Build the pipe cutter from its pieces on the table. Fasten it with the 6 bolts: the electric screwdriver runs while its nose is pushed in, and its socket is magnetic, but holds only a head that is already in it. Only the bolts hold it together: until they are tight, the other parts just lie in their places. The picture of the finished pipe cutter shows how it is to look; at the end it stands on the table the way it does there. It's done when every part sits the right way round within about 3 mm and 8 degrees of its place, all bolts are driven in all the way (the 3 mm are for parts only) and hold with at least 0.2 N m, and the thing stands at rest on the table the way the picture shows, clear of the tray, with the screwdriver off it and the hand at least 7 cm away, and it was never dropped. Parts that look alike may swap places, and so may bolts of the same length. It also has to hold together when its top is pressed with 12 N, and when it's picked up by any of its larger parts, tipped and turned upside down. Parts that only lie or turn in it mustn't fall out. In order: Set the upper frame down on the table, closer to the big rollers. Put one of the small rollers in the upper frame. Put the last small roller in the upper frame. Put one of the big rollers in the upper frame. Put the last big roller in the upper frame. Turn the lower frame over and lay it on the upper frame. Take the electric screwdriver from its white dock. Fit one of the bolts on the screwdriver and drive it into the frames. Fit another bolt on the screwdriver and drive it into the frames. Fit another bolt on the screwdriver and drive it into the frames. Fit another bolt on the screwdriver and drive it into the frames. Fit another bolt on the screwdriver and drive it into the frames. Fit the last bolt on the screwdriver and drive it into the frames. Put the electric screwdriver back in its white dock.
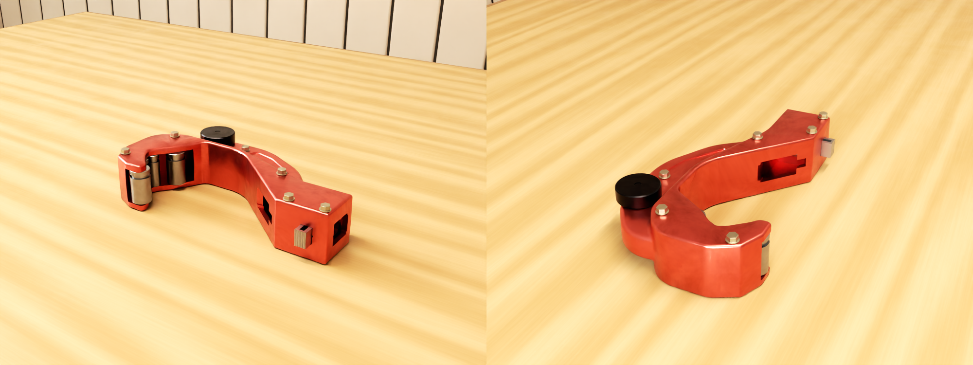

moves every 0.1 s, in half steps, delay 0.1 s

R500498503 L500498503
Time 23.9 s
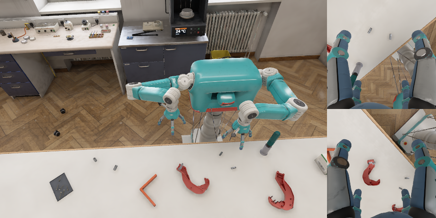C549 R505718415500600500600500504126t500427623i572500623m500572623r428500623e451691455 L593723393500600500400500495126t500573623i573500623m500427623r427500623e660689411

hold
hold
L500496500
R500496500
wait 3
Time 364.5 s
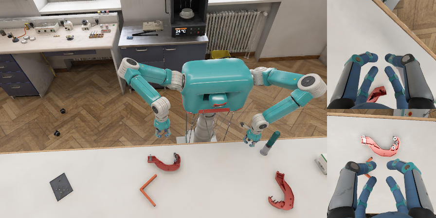C549 R492717397500600498576499435031t500478623i522500624m500522623r477500624e449652456 L630768411503600500508500600023t500518623i518500623m500482623r482500623e675660423

hold
hold
hold
hold
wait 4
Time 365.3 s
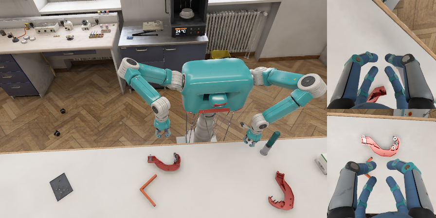C549 R492717397500600498576499435031t500478623i522500624m500522623r477500624e449652456 L630768411503600500508500600023t500518623i518500623m500482623r482500623e675660423

hold
hold
hold
hold
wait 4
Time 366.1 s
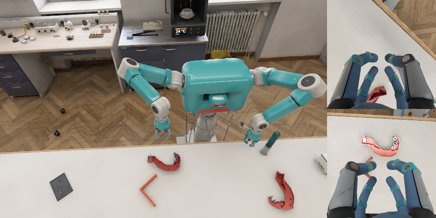C549 R492717397500600498576499435031t500478623i522500624m500522623r477500624e449652456 L630768411503600500508500600023t500518623i518500623m500482623r482500623e675660423

hold
hold
hold
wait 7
L500496497
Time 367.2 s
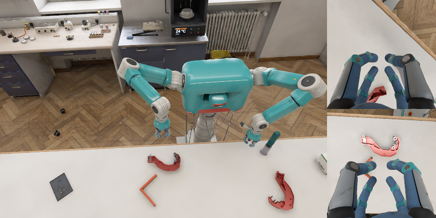C549 R492717397500600498576499435031t500478623i522500624m500522623r477500624e449652456 L630768411503600500508500600023t500518623i518500623m500482623r482500623e675660423

L501496484
L500494467
L499490445
L501488428
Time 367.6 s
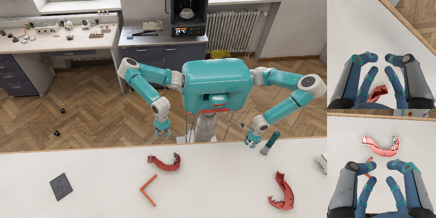C549 R492717397500600498576499435031t500478623i522500624m500522623r477500624e449652456 L630767407503600500508500600023t500518623i518500623m500482623r482500623e675661422

L507488415
L513488412500496500500e498522487
L519488417499486501500
L528490425497474500500
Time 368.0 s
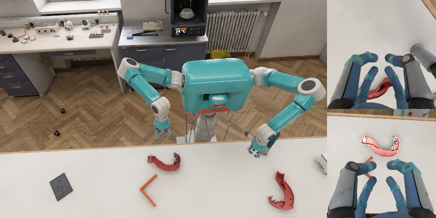C549 R492717397500600498576499435031t500478623i522500624m500522623r477500624e449652456 L631766389503600500506499600023t500518623i518500623m500482623r482500623e675666420

L538496434497456500500
L545496438497442503500
L551496444497438503500
L557498446499436501500e504514498
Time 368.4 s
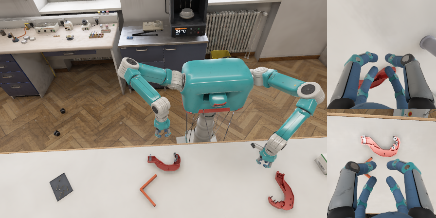C549 R492718397500600498576499435031t500478623i522500624m500522623r477500624e449652456 L638765374502600500476500597023t500518623i518500623m500482623r482500623e677670419

L560500446499436501500
L560500443499438501500
L558500448499440501500
L552500458499448501500
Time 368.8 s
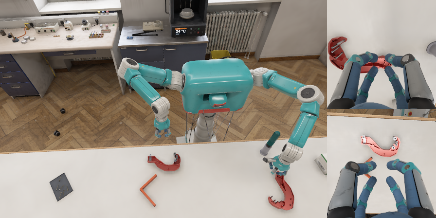C549 R492717397501600498576498435031t500478623i522500624m500522623r477500624e449652456 L651765362500600500434500575023t500518623i518500623m500482623r482500623e678675418

L540498468499460501500
L526498478499474499500
L512498490499488499500
hold
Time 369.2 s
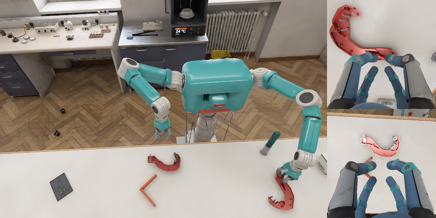C549 R492717397500600498576499435031t500478623i522500624m500522623r477500624e449652456 L660766354500600500414500551023t500518623i518500623m500482623r482500623e678680416

hold
L499494501500500500500
hold
L499496501
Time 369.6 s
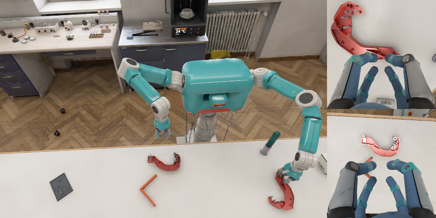C549 R492717397500600498576499435031t500478623i522500624m500522623r477500624e449652456 L660766353500600500413500549023t500518623i518500623m500482623r482500623e678680416

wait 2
Lt500501500i502500500m500499500r498500501
Lt500511503i516500504m500489503r484500504
Lt500530505i541500504m500471505r459500504
Lt500545502i558500496m500455502r441500495
Lt500543497i557500487m500455497r438500483
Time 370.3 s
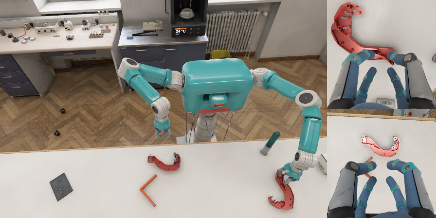C549 R492718397500600498576499435031t500478623i522500624m500522623r477500624e449652456 L660766353500600500413500549043t500529627i532500627m500472626r468500627e678680416

Lt500528495i543500482
Lt500513496
Lt500505498i513500490r491500493
Lr495500496
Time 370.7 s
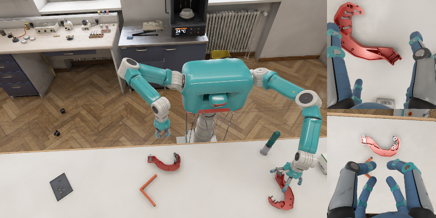C549 R492717397500600498576499435031t500478623i522500624m500522623r477500624e449652456 L660766353500600500413500549126t500571624i590500614m500429624r409500613e678680416

hold
Lr498500498
hold
hold
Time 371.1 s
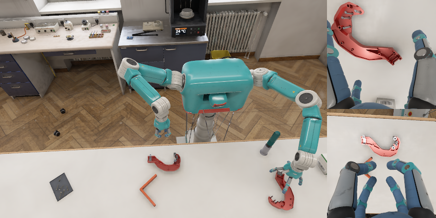C549 R492717397500600498576499435031t500478623i522500624m500522623r477500624e449652456 L660766353500600500413500549126t500573623i596500609m500428623r404500609e678680416

hold
Lr498500498
Lr498500498
hold
Lr498500498
hold
Lr498500498
hold
Lr498500498
Lr498500498
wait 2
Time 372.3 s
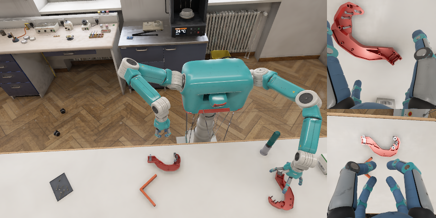C549 R492717397500600498576499435031t500478623i522500624m500522623r477500624e449652456 L660766353500600500413500549126t500573623i596500608m500427623r410500614e678680416

Lr496500497
hold
hold
L500498503t500495500m500504500r496500496
L505504510t500494500m500505500r497500497
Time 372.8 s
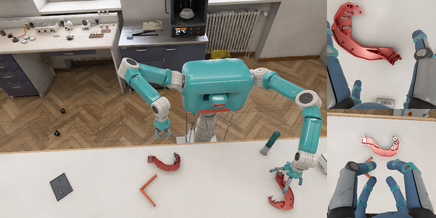C549 R492717397500600498576499435031t500478623i522500624m500522623r477500624e449652456 L660766353500600500413500549126t500573623i596500608m500428623r407500611e678680416

L509514517t500491500m500508500
L514522523t500489500m500511500
L517528529t500490500m500511500
L520530532t500492500m500510500
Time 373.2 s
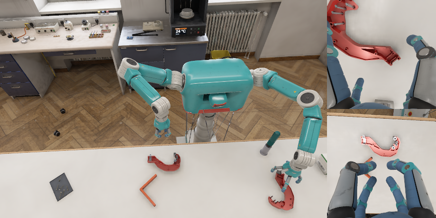C549 R492718397500600498576499435031t500478623i522500624m500522623r477500624e449652456 L662770357500600499413500550109t500561623i596500608m500438624r407500611e680681417

L520530532t500495500m500510500
L518530527t500495500m500511500
L515532525t500495500m500511500
L511538518t500493500m500511500
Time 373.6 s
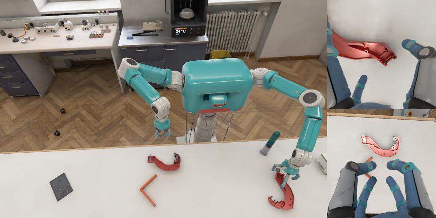C549 R492717397500600498576499435031t500478623i522500624m500522623r477500624e449652456 L666778363500600499413500550090t500554623i596500608m500451624r407500611e684682419

L506544511t500492500m500511500
L502540504t500492500m500505500
L500532500t500493500m500505500
L500526500t500493500
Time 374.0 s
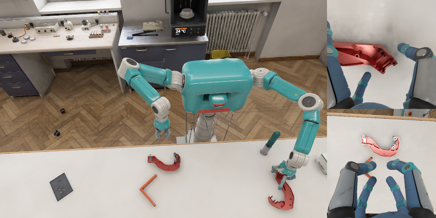C549 R492718397500600498576499435031t500478623i522500624m500522623r477500624e449652456 L668787365500600500413500549071t500545623i596500608m500460624r407500611e685687419

L499522501
L500512503t500495500
Lt500494499i499500501m500510498r498500498
Lt500498500i501500500m500500499
